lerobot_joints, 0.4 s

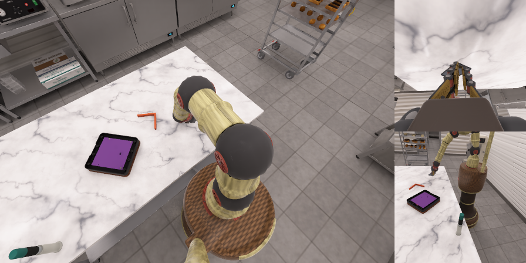R joints 12 10 84 63 -87 32 -35, 535 -258 56, 19 -58 -80, 97 25 5, 8. Torso joints 306. Base. Camera 30 148 1020, 38 -30 -88, -62 -78 0
{"j1.pos": 12.3, "j2.pos": 9.9, "j3.pos": 83.5, "j4.pos": 63.4, "j5.pos": -86.8, "j6.pos": 31.6, "j7.pos": -35.4, "grip.pos": 6, "t1.pos": 306.1, "forward.pos": 0.0, "left.pos": 0.0, "turn_left.pos": 0.0}

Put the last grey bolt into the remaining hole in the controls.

{"j1.pos": 3.0, "j2.pos": 6.4, "j3.pos": 77.2, "j4.pos": 70.9, "j5.pos": -69.0, "j6.pos": 31.1, "j7.pos": -33.0, "grip.pos": 4, "t1.pos": 305.7, "forward.pos": 0.0, "left.pos": 0.0, "turn_left.pos": 0.0}
